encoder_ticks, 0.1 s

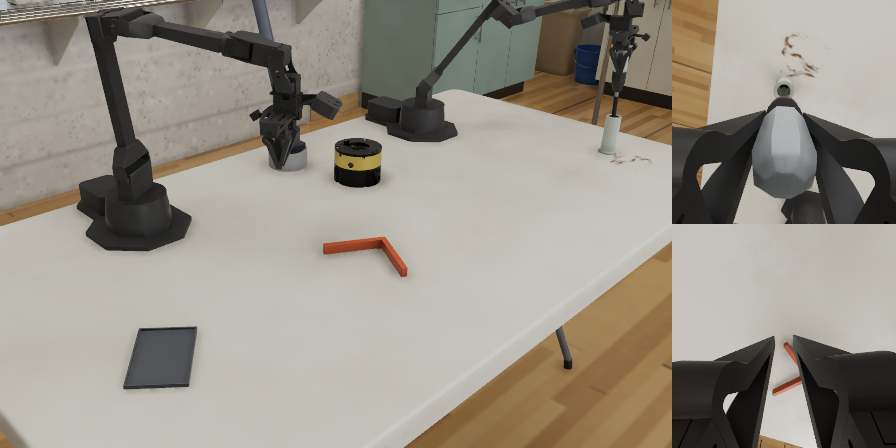R joints 32 -7 105 0 82 0, 331 -303 188, 0 0 -100, -52 85 0, 16. L joints -28 34 37 0 105 -14, 513 715 231, 5 2 -100, 25 -97 -1, 33. Camera 1310 -1138 703, -63 63 -45, 70 71 2
2407,1965,3244,2050,2982,2048,16,1724,2440,2474,2049,3243,1887,33

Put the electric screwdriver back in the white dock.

2407,1965,3244,2050,2982,2048,16,1724,2458,2488,2048,3229,1886,29
